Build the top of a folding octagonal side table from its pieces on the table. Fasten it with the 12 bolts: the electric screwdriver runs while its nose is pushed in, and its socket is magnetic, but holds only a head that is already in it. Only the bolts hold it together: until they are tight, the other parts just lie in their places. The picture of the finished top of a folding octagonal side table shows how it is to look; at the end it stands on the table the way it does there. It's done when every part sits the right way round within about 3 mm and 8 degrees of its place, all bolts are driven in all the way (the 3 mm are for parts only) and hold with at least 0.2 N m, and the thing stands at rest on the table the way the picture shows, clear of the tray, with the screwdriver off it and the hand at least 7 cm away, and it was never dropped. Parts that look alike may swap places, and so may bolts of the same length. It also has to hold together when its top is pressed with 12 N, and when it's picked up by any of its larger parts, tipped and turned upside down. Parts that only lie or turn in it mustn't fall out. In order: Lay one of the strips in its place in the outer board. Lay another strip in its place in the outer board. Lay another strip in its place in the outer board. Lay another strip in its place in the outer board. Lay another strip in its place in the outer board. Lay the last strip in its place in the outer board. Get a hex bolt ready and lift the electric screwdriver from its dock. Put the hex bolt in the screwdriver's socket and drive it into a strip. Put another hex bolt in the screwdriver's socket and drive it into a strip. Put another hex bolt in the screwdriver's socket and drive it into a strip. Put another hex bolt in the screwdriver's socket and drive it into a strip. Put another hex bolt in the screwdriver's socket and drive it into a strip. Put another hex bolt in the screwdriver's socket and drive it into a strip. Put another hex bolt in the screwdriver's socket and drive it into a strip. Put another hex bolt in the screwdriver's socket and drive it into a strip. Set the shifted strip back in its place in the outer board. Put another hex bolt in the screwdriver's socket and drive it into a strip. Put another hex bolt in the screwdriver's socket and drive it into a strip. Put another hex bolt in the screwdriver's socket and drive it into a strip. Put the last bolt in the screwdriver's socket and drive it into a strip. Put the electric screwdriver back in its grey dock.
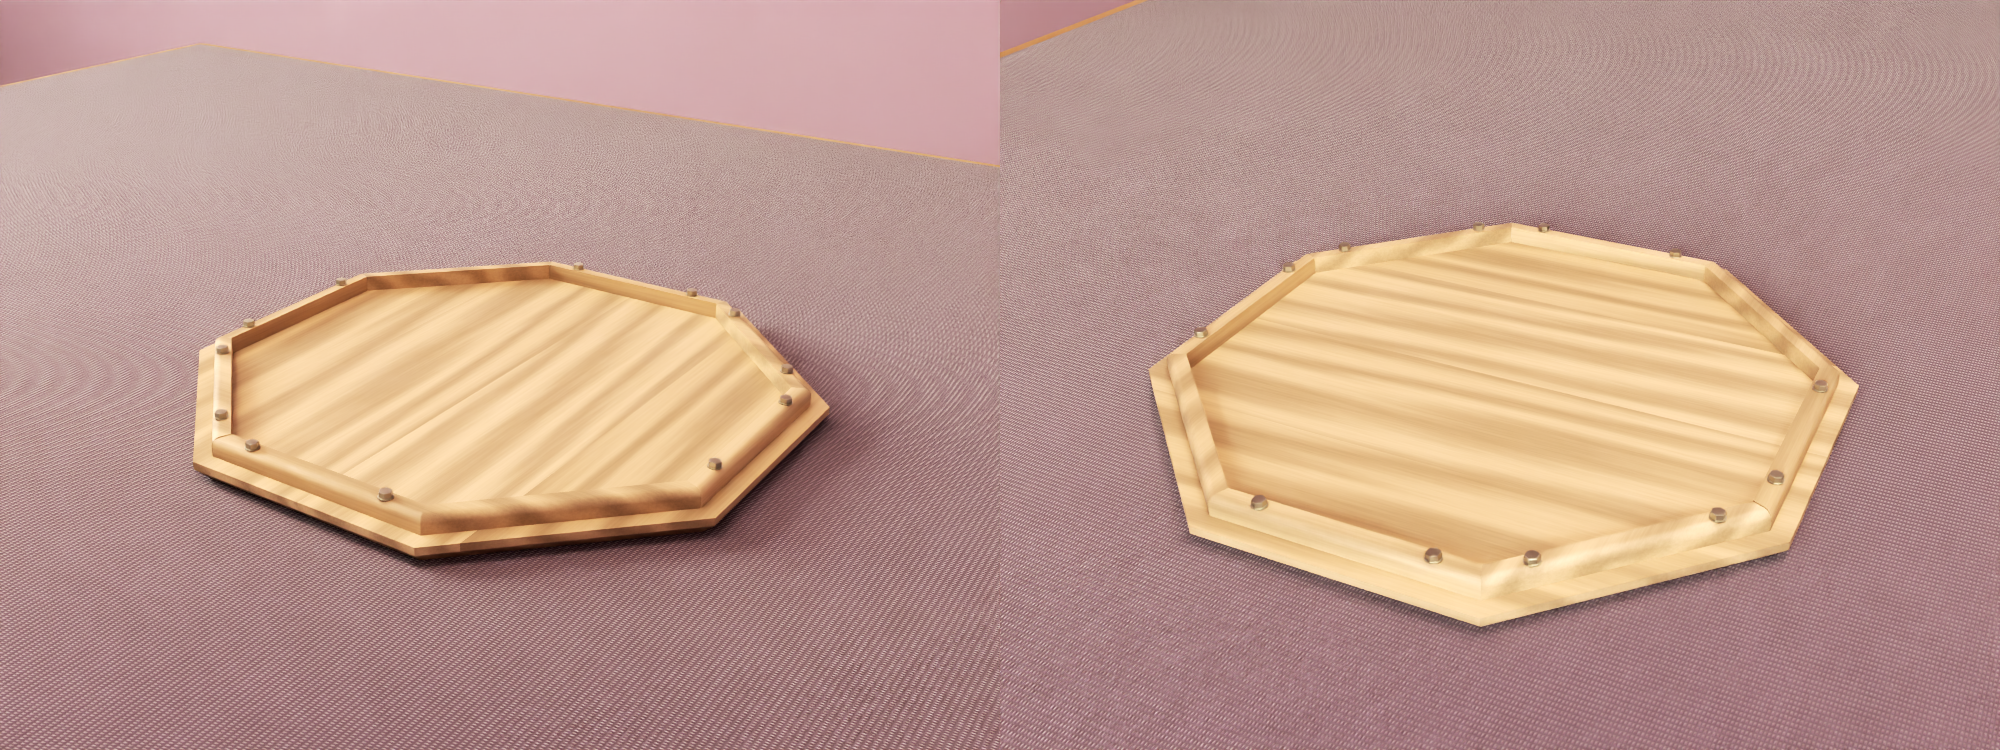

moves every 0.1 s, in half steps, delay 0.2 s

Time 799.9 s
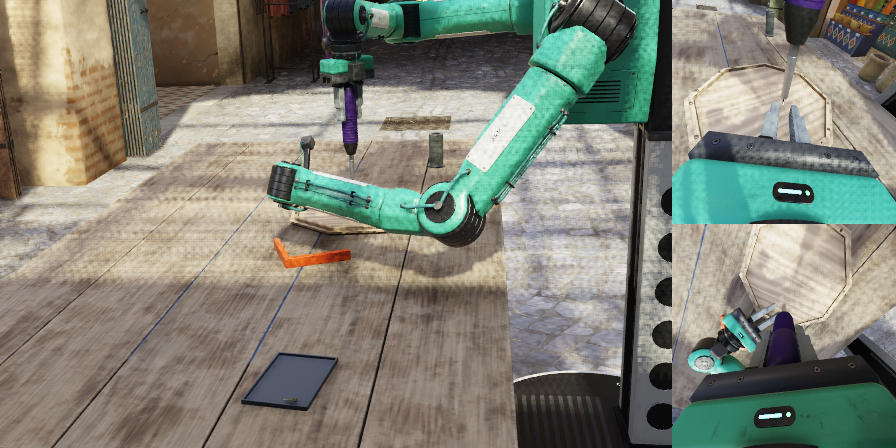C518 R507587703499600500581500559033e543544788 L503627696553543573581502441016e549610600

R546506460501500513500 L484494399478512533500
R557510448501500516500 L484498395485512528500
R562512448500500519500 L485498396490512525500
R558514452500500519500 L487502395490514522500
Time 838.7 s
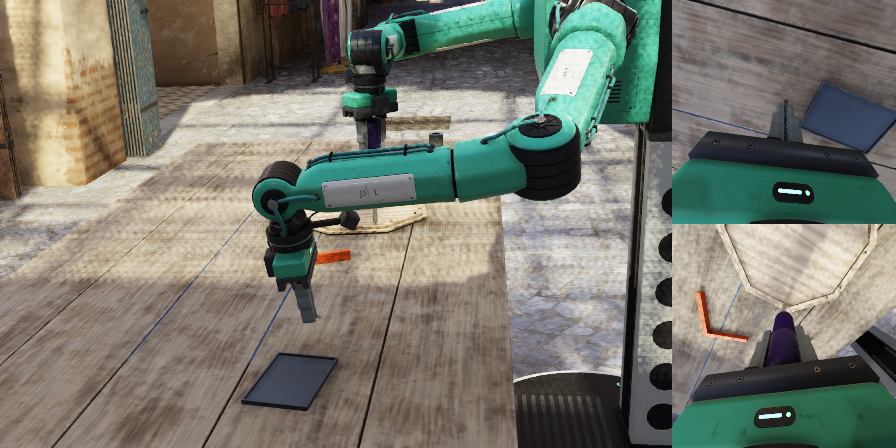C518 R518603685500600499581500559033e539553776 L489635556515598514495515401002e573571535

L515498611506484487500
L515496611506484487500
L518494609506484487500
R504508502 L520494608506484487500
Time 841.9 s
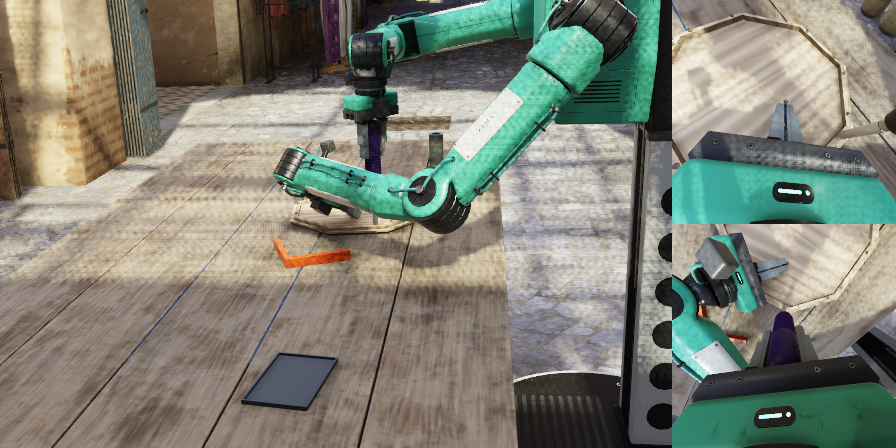C518 R518604685500600500580501560033e539553775 L508642705557564551567500426002e545608613

R502508503
hold
hold
hold
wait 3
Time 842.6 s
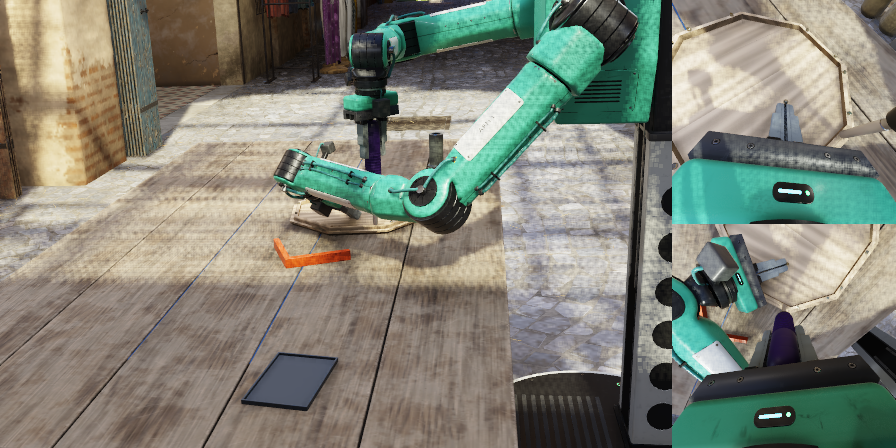C518 R518604685500600499581501559033e539554776 L508642705557564552567500426002e545608613

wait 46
R502506503
R502498503
R502486503
R503466505
R501442506
R498420508
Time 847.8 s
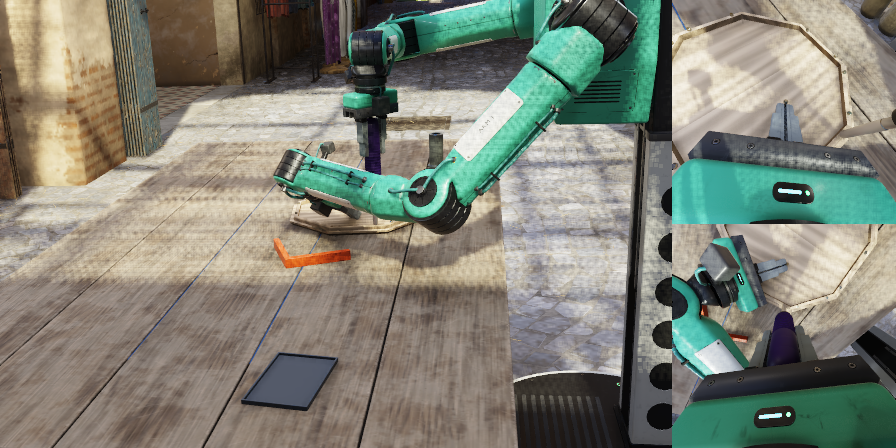C518 R518601686500600500581500559033e539552776 L508642705557564552567500426002e545608613

R493412519
R479422541 L502496499
R468440558 L502488499501500497500
R461464566 L502474499508500490500
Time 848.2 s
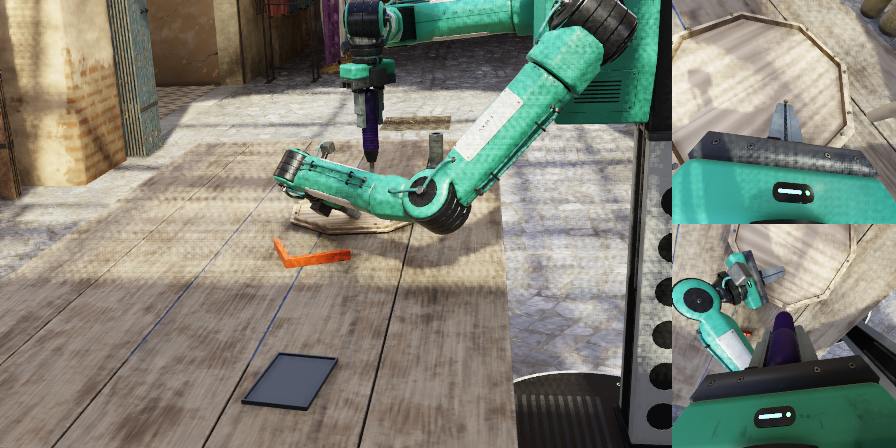C518 R517586689500600500581499559033e538545777 L508642705557564552567500426002e545608613

R463484561 L501462497517500482500e495496503
R470498550 L499460498525500473500
R476502536 L496462498531500467500
R487506520 L499466498531500467500
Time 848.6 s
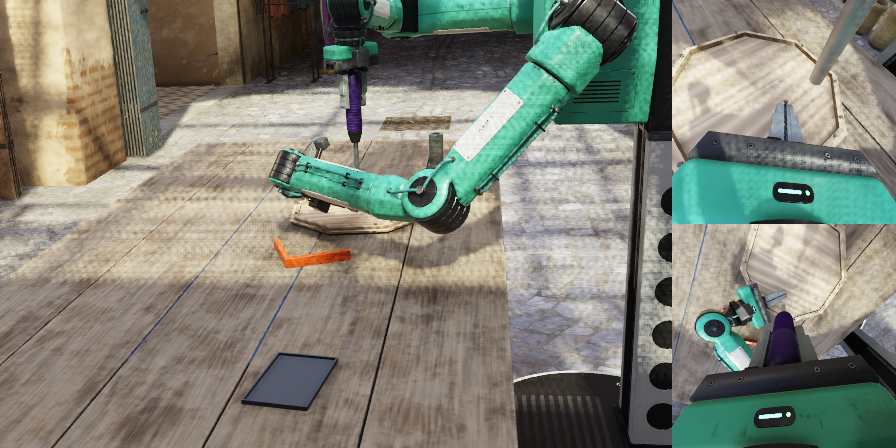C518 R508580702501600500581499559033e541540786 L508637705563554557567500426002e545608613

R495508508 L501472497528500469500
L503478498522500475500
L503484498517500482500
L503488498511500488500
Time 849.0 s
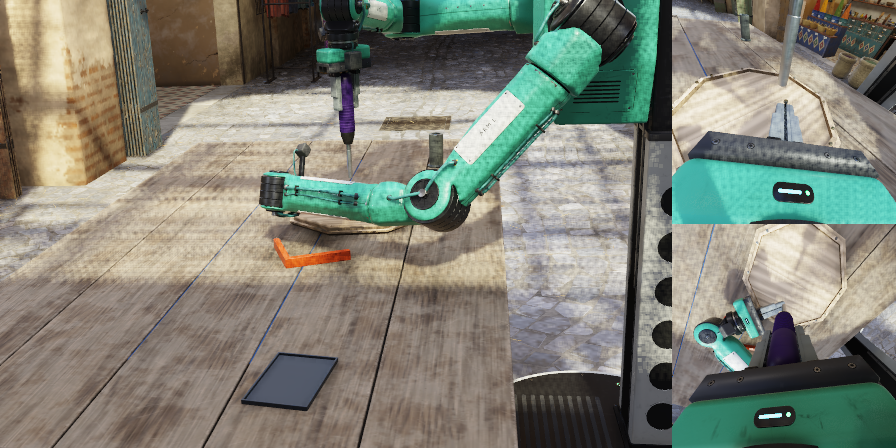C518 R505582706501600500581499559033e543541789 L507630704572523565567500426002e546609617

L502492499506500491500
R503496501
L503496501502500499500
hold
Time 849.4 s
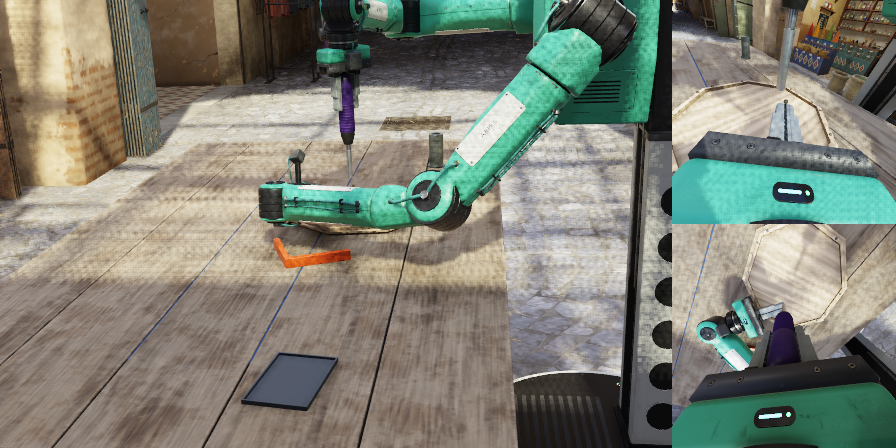C518 R505582706501600500581499559033e543541789 L507628704573512567567500426002e547610620

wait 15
L502498499
hold
hold
hold
hold
hold
hold
hold
hold
R503498498
R507502493
R510506489
